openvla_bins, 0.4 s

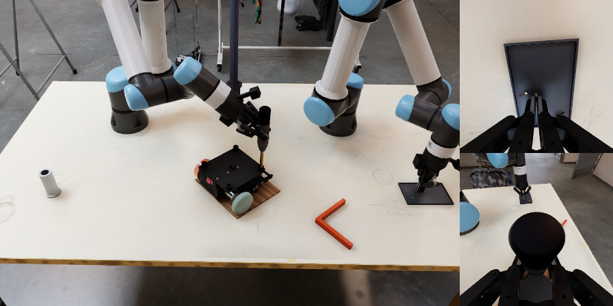R 95 -66 1135, 77 57 29, -19 63 -75, 33. L 628 106 1272, -4 76 65, -7 64 -76, 2. Camera 937, 0 -76 -65

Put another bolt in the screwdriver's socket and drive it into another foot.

128 126 127 128 128 128 69 128 125 125 128 128 128 0
